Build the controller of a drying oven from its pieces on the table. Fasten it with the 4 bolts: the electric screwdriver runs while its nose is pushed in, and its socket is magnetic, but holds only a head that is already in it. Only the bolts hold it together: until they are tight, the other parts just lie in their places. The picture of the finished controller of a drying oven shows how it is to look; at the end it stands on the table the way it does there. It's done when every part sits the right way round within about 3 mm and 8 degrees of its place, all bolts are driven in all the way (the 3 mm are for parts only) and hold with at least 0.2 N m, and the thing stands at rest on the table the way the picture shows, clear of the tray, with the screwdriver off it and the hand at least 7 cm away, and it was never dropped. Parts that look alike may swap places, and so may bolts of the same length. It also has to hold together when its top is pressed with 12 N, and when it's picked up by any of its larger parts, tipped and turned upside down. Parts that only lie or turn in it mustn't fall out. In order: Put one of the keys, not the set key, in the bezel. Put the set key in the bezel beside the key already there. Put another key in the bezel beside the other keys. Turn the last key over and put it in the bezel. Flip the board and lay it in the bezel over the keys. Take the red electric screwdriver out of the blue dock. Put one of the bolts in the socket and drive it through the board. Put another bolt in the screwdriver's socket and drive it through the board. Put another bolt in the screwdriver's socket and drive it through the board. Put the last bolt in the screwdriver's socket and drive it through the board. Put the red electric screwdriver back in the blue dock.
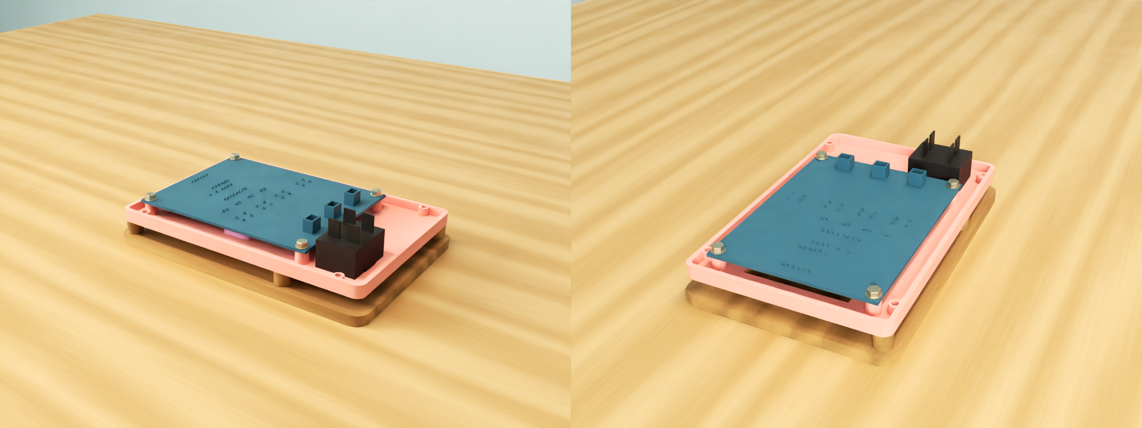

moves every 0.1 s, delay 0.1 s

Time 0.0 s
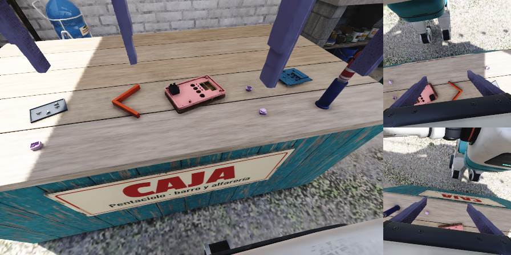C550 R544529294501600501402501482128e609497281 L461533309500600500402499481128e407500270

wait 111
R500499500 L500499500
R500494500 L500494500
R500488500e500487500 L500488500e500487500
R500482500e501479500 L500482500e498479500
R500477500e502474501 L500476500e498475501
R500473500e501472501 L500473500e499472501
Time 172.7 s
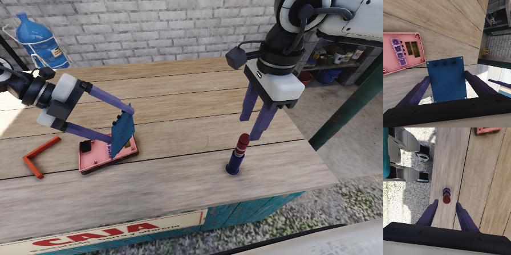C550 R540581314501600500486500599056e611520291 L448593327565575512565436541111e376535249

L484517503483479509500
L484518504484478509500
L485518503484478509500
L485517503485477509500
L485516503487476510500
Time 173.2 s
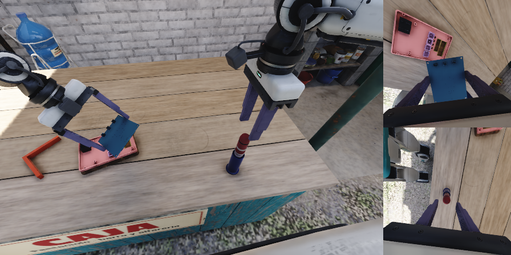C550 R540581314501600500486501599056e611520291 L439603328546588509548467581111e379530254

L485516503488476510500
L484516503489476510500
L484517502489476510500e513490513
L485518502490475511500
R500500500 L484517504492474511500
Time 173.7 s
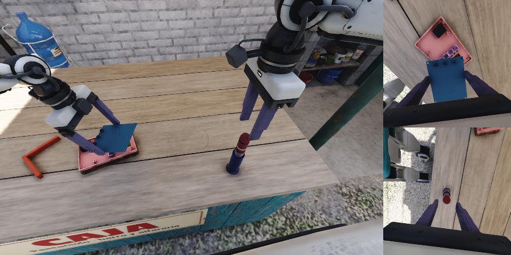C550 R540580314501600500486501599056e611519291 L431611329525597505509493599111e385524261

L486516503494475511500
L488515502495477510500
L491513502496480509500
L492511502497484507500
L494509501499489505500
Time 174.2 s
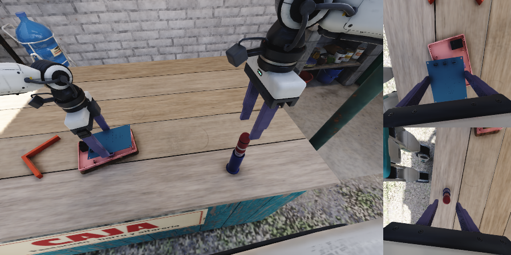C550 R540580314501600500486501599056e611520291 L425619331505600501467501594111e392522268

L497506500500492504500
hold
hold
L500500501500500500500
hold
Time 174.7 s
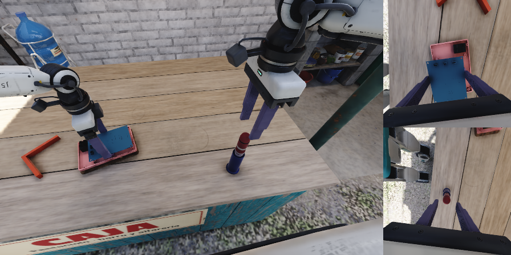C550 R540580314501600500486501599056e611520291 L423621331500600500458500591111e395522270

hold
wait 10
L498501502
L496503505
L495506509499500500500
L494509512
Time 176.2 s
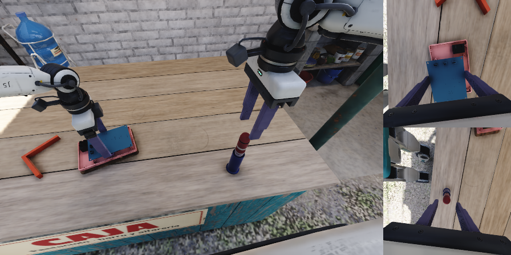C550 R540580314501600500486501599056e611520291 L423622332500600500458500591111e395523270

L495512509500499501500
L497514504
L498512501
L499509500
L499506500
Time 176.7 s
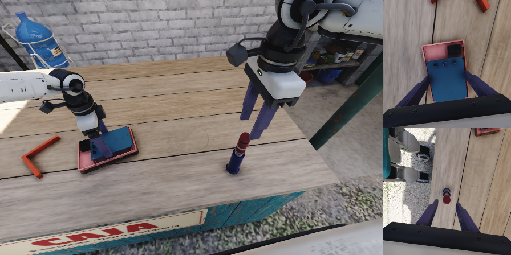C550 R540580314501600500486501599056e611520291 L420628336499600499457500590111e398528273

L500504499
L500502499
L499502499
hold
L498502500
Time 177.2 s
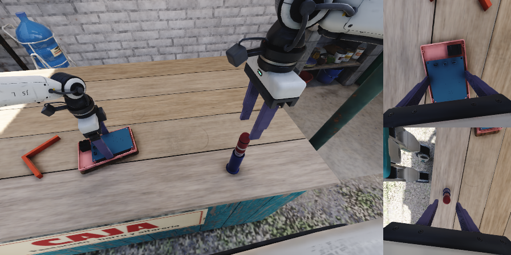C550 R540580314501600500486500599056e611520291 L420630336499600500457500590111e398529273

hold
L498502499
hold
hold
L498501499
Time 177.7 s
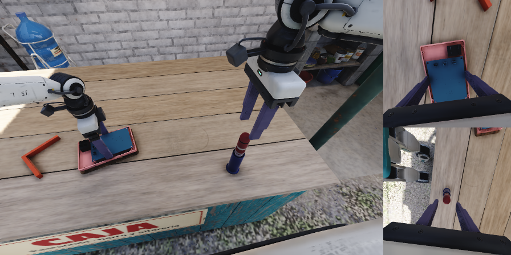C550 R540580314501600500486501599056e611520291 L420630335499600500457500590111e398529273

hold
hold
L499501499
hold
hold
hold
L499500500
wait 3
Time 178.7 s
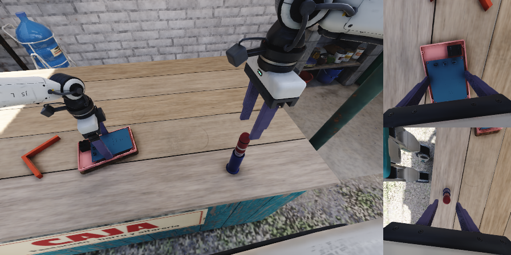C550 R540580314501600500486501599056e611520291 L420630335500600500457500590111e398529273

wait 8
L499500499500500500517
hold
hold
L500501500
hold
hold
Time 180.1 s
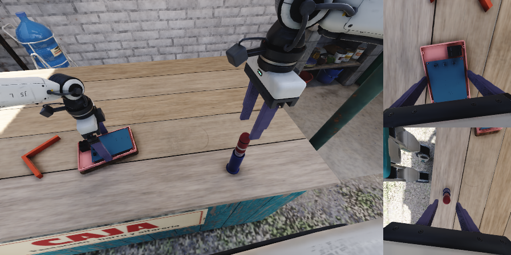C550 R540580314501600500486501599056e611520291 L419630335499600500457500590128e398529273

hold
hold
L500499500
L500495500
L501489501
L501481501
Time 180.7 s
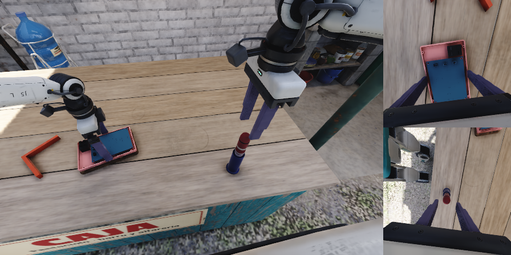C550 R540580314501600500486501599056e611520291 L420629335499600500457500590128e398529273

L500474500
L500475500
L500482500
L500490500
hold
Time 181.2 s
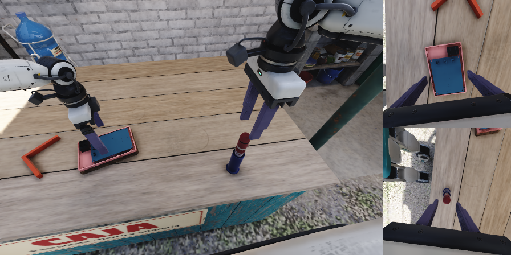C550 R540580314501600500486501599056e611520291 L420618336499600500457500590128e396523271

hold
hold
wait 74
R500501500
R500504499
R500510499
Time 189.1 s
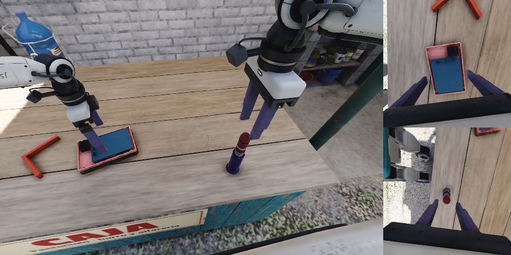C550 R540580314501600500486500599056e611520291 L420617335500600500457500590128e396523271

R501518499e502503500
R501525499
R500532500
R500536500
R499535500
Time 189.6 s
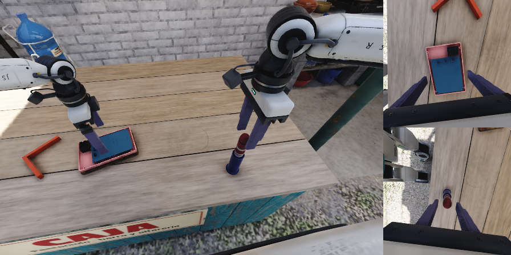C550 R540592314501600499486501599056e611524291 L420618335500600500457500590128e396523271

R500532499
R500525499
R501517499
R500510500
R500506500
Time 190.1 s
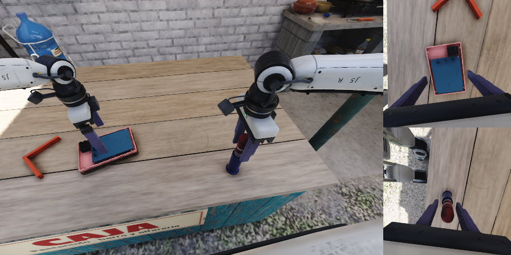C550 R540608313501600499486501599056e611531292 L420618335499600500457500590128e396523271

hold
hold
R500499500500500500460
R500500500500500500460
R499500500500500500460
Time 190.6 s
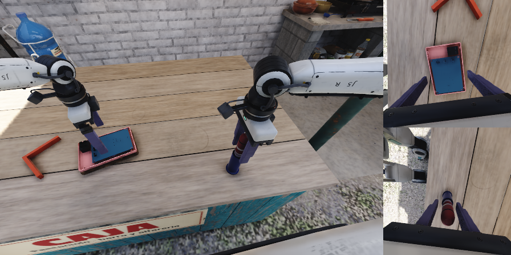C550 R540609313501600500486501599056e611531292 L420618335500600500457500590128e396523271

R500500500500500500460
R500500499500500500470
hold
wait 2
R500500499499500500500
hold
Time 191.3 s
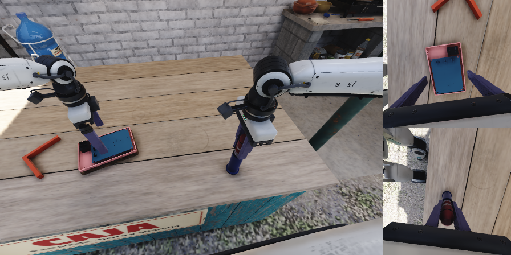C550 R540609314501600500486500599030e611531292 L420618335500600500457500590128e396523271

hold
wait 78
L500499499500501500500
R500498499 L500498497500503500500
R500494498 L500497495500505500500
R500487498 L501495491500508500500
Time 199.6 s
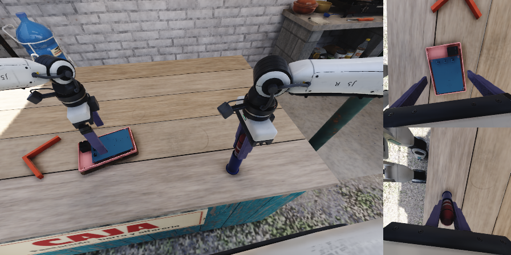C550 R540609314501600500486500599030e611531292 L420618335499600500459500591128e396523271

R500480499 L501493486500512500500
R499473500e500486498 L501491482500517500500
R499467501 L501489479500520500500
R499461501 L501489476499522500500
R500457500 L500491475499523500500e486490484
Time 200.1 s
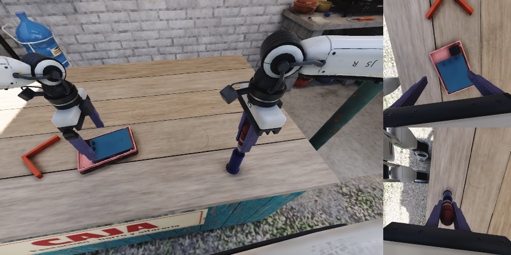C550 R540596313501600499486501599030e611525291 L420613327499600500484499599128e390519265

R501458500 L500493475499522499500
R500460500 L500495478499520499500
R500467499 L501497482500517500500
R500473499 L501498486500513500500
R500481500 L501499489499508500500
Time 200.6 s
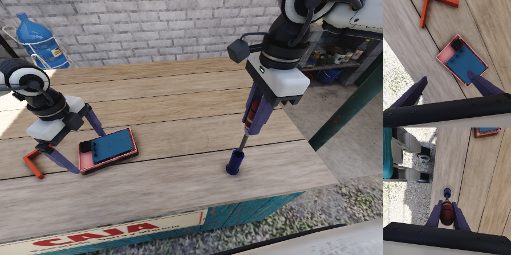C550 R540576313501600499486501599030e611518290 L420611315500600501524499597128e383517256

R500488501 L500499494499505500500
R500494501 L500500498
hold
hold
R500500500
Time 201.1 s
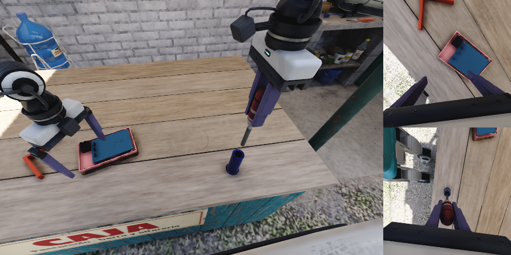C550 R540571313501600499486501599030e610516290 L420610312500600500532500595128e382517254

hold
R499500500 L499500499 B500500503
R497499501500499500500 L497500497500499500500 B500500510
R493499502500498500500 L493500494500498500500 B500500517
R490499503500497500500 L490500492500497500500 B500500524
R489499503500497500500 L489500491500497500500 B500500530
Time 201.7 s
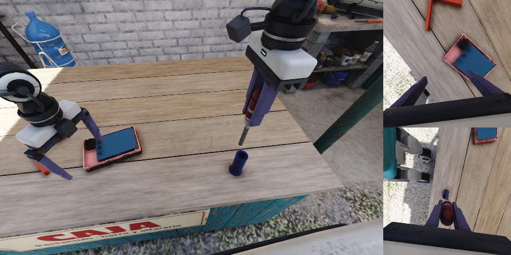C550 R538571314501600499484501599030e609516290 L418610310500600500530500595128e381517254

R489499503500497500500 L490500491500497500500 B500500536
R489500503501497500500 L490500491500497500500 B500500543
R489499503501497500500 L490500491500497500500 B500500549
R489499502500497500500 L490500491 B500500554
R490499502500497500500 L492500491500498500500 B500500559
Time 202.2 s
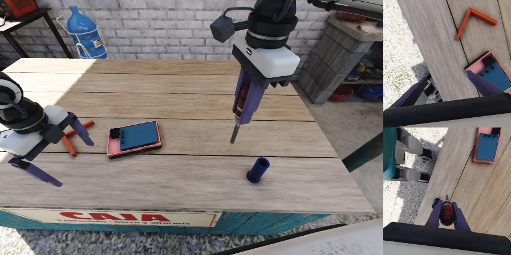C550 R532571316501600500479501598030e605515293 L412610306500600500525500597128e377518249

R491499502 L493500492500497500500 B500500564
R491499501500498500500 L492500492500497500500 B500500568
R492499501500498500500 L493500492500498500500 B500500572
R493499501501498500500 L494500493 B500500575
R494499501501498501500 L495500495500499500500 B500500578
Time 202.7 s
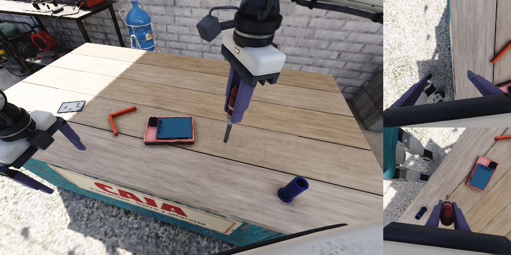C550 R527571317501600499475501597030e602514294 L408610301500600500521500598128e374519245

R495499501 L495500495500498500500 B500500580
R495499501500499500500 L496500496 B500500582
R496500500 L497500496499499500500 B500500583
R497500500500499500500 L498500497 B500500584
B500500583
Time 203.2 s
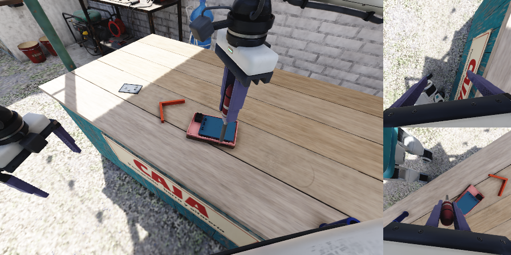C550 R525571317501600500472501596030e599514295 L406610299501600500518500598128e373520242

B500500582
R501499499 B500500581
R502499499 L501500501 B500500580
R502499499500501500500 L502500502 B500500578
R503499499 L503500503500501501500 B500500574
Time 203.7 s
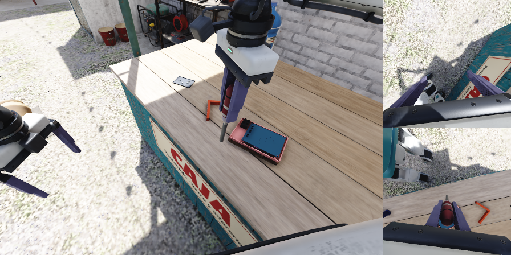C550 R525571317501600500472501596030e599514296 L406610299501600500519500598128e373520242

R505499499500501500500 L504500504 B500500570
R506499499500501500500 L505499505500502500500 B500500567
R506499499500502500500 L505499505 B500500563
R507499499500502500500 L505500506500502500500 B500500558
R508499498500502500500 L507500507500502500500 B500500552
